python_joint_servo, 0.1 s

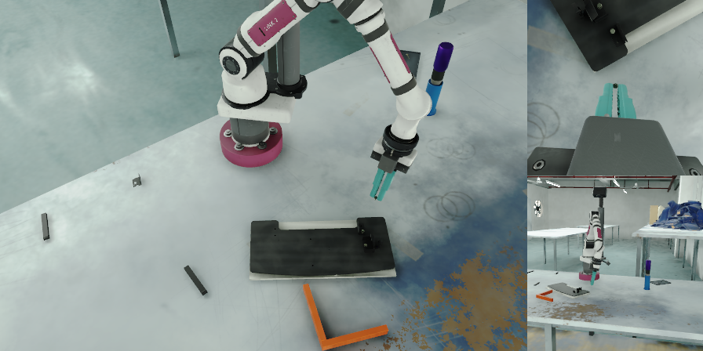R joints -70 37 106 -28 50 90, 167 340 65, 13 -13 -98, -37 -93 8, 6. Camera 812 264 857, -63 -18 -76, -21 98 -6
arm.servo_j([-1.227, 0.652, 1.849, -0.491, 0.864, 1.568])
arm.gripper.move(0.006)

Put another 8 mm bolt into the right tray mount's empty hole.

arm.servo_j([-1.101, 0.640, 1.858, -0.445, 0.817, 1.740])
arm.gripper.move(0.000)
